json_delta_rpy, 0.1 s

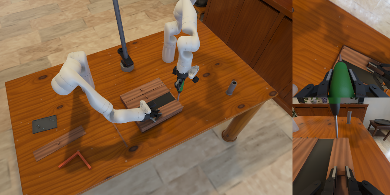R 504 -16 842, -6 82 -57, 100 7 0, 19. L 471 149 987, 1 1 -100, 50 -87 0, 38. Camera 1078 -391 1966, -51 27 -82, 45 89 1

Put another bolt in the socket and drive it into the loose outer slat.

{"left": {"position": {"x": 0.4, "y": -0.2, "z": -5.1}, "grip": 0.00}}
